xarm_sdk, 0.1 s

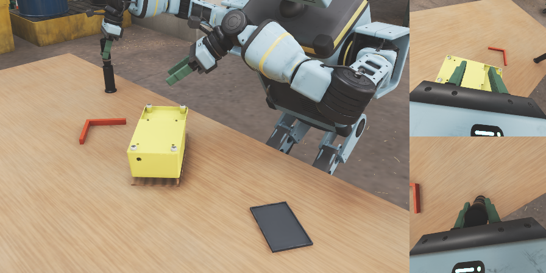R 394 -650 154, 32 -14 -94, -37 -93 1, 32. L 531 -87 265, 57 -57 -59, -71 -71 0, 50. Base. Camera 1160 668 656, -61 -61 -51, -71 70 0
right.set_servo_cartesian([393.6, -649.9, 154.0, 179.7, -20.5, -21.8])
right.set_gripper_position(250)
left.set_servo_cartesian([531.3, -86.9, 264.6, -180.0, -53.7, -44.9])
left.set_gripper_position(388)
base.move(0.0, 0.0, 0.0)

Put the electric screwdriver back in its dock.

right.set_servo_cartesian([392.7, -649.8, 151.9, 179.6, -20.4, -22.0])
right.set_gripper_position(2)
left.set_servo_cartesian([531.2, -86.7, 264.6, -179.8, -53.7, -45.1])
base.move(0.0, 0.1, 0.0)
